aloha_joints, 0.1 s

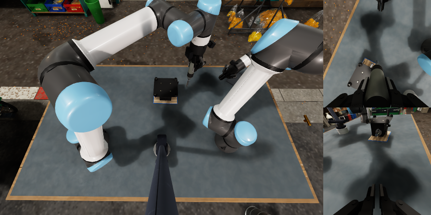R joints -35 23 106 85 65 29, 517 -449 85, -28 70 -65, 95 30 -8, 8. L joints 49 22 67 90 90 -14, 391 -161 329, 1 -3 -100, -88 -47 0, 36. Camera -99 0 842, 43 0 -90, 1 -100 0
[0.849, 0.382, 1.164, 1.567, 1.566, -0.236, 0.42, -0.605, 0.399, 1.845, 1.480, 1.137, 0.514, 0.09]

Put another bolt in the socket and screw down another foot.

[0.847, 0.311, 1.245, 1.573, 1.567, -0.238, 0.31, -0.621, 0.370, 1.851, 1.624, 1.216, 0.587, 0.11]
